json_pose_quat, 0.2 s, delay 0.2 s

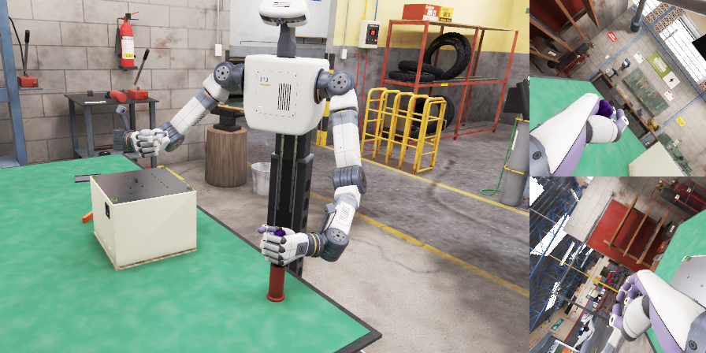R 542 -179 345, -26 94 21, 96 27 1, 0, tips 17 36 106, 18 58 107, 6 43 74, -10 40 66, -22 39 59. L 680 185 168, 18 -98 9, -97 -19 -14, 0, tips 35 -64 102, 20 -39 67, 6 -37 67, -9 -33 62, -22 -32 60. Base. Camera 1569 567 655, -88 -36 -32, -40 92 5
{"right": {"position": [0.542, -0.179, 0.345], "rotation": [0.617, -0.378, -0.502, -0.474], "gripper": 0.000, "thumb": [0.017, 0.036, 0.106], "index": [0.018, 0.058, 0.107], "middle": [0.006, 0.043, 0.074], "ring": [-0.010, 0.040, 0.066], "little": [-0.022, 0.039, 0.059]}, "left": {"position": [0.680, 0.185, 0.168], "rotation": [0.431, 0.486, -0.470, 0.598], "gripper": 0.000, "thumb": [0.035, -0.064, 0.102], "index": [0.020, -0.039, 0.067], "middle": [0.006, -0.037, 0.067], "ring": [-0.009, -0.033, 0.062], "little": [-0.022, -0.032, 0.060]}, "base": [0.000, 0.000, 0.000]}

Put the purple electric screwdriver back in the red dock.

{"right": {"thumb": [0.017, 0.037, 0.106], "ring": [-0.010, 0.040, 0.065], "little": [-0.021, 0.039, 0.059]}, "left": {"position": [0.680, 0.186, 0.165], "rotation": [0.430, 0.489, -0.471, 0.596], "thumb": [0.034, -0.065, 0.102], "index": [0.020, -0.044, 0.058], "middle": [0.005, -0.047, 0.060], "ring": [-0.011, -0.043, 0.053], "little": [-0.023, -0.041, 0.047]}}
